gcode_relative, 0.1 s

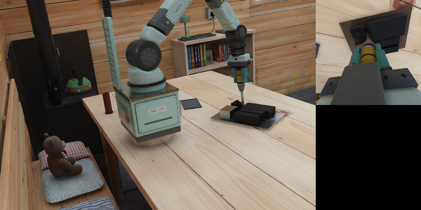R 476 -2 169, 2 -7 -100, 44 -90 7, 35. Camera -417 -1296 622, 32 89 -33, 92 -37 -11

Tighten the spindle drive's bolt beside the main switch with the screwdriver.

G91 G1 X0.0 Y0.0 Z0.0 A0.0 B0.0 C0.0 S0.0
